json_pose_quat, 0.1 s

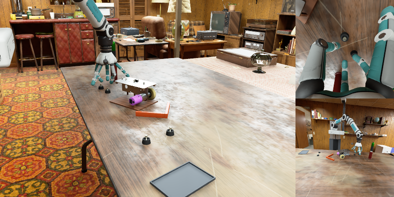R 561 423 58, 0 0 -100, -33 94 0, 49, tips 0 -33 146, 109 -35 133, 19 26 146, -19 26 146, -109 -36 132. Base. Camera 230 -858 437, 38 86 -35, 92 -40 0
{"arm": {"position": [0.561, 0.423, 0.058], "rotation": [0.001, 0.167, -0.986, 0.000], "gripper": 0.049, "thumb": [0.000, -0.033, 0.146], "index": [0.109, -0.035, 0.133], "middle": [0.019, 0.026, 0.146], "ring": [-0.019, 0.026, 0.146], "little": [-0.109, -0.036, 0.132]}, "base": [0.000, 0.000, 0.000]}

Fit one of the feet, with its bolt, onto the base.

{"arm": {"rotation": [0.001, 0.166, -0.986, -0.001], "gripper": 0.051, "thumb": [0.000, -0.034, 0.146], "index": [0.113, -0.036, 0.129], "middle": [0.020, 0.026, 0.146], "ring": [-0.020, 0.027, 0.146], "little": [-0.113, -0.037, 0.129]}}
